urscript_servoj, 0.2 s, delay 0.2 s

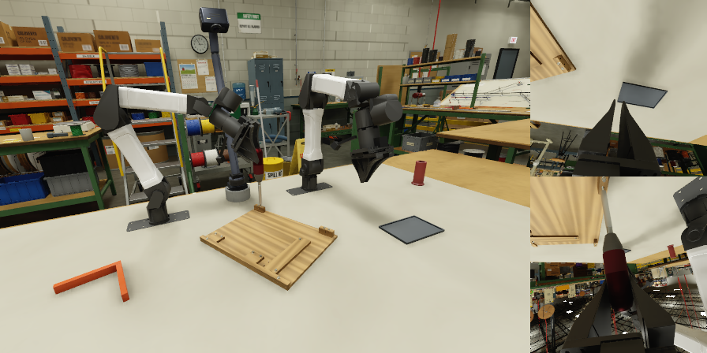R joints 81 -19 119 27 114 17, 172 32 957, 52 65 -55, -78 62 0, 35. L joints 0 0 100 63 90 0, 363 299 902, 31 0 -95, 0 100 0, 11. Camera 891 -222 1161, -88 34 -33, 38 93 -5
servoj([1.4131, -0.3396, 2.0791, 0.4781, 1.9955, 0.2968]) # right
rq_move(136) # right
servoj([0.0046, -0.0040, 1.7411, 1.0939, 1.5720, 0.0049]) # left
rq_move(216) # left

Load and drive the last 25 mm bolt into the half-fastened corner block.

servoj([1.4130, -0.3430, 2.0997, 0.4543, 1.9960, 0.2978]) # right
rq_move(170) # right
